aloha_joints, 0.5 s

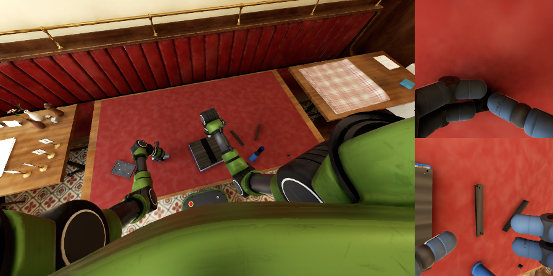R joints -15 5 100 0 -104 79, 518 -195 958, 29 -58 -76, 33 -69 65, 47, tips 0 -32 130, 12 31 131, -12 32 131. L joints 11 8 66 38 -89 65, 472 229 771, 0 -1 -100, -14 -99 1, 5, tips 0 12 128, 12 -6 130, -12 -14 130. Torso joints 752. Base. Camera 95 -14 1737, 43 -10 -90, -23 -97 0
[0.196, 0.138, 1.144, 0.656, -1.550, 1.128, 0.04, 0.000, 0.012, 0.128, 0.012, -0.006, 0.130, -0.012, -0.014, 0.130, -0.263, 0.082, 1.750, -0.005, -1.823, 1.379, 0.37, 0.000, -0.032, 0.130, 0.012, 0.031, 0.131, -0.012, 0.032, 0.131, 0.752, 0.000, 0.000, 0.000]

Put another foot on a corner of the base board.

[0.194, 0.131, 1.173, 0.656, -1.567, 1.143, 0.00, 0.000, 0.008, 0.126, 0.012, -0.004, 0.129, -0.012, -0.009, 0.128, -0.263, 0.081, 1.750, -0.005, -1.823, 1.379, 0.37, 0.000, -0.032, 0.130, 0.012, 0.031, 0.131, -0.012, 0.031, 0.131, 0.752, 0.000, 0.000, 0.000]
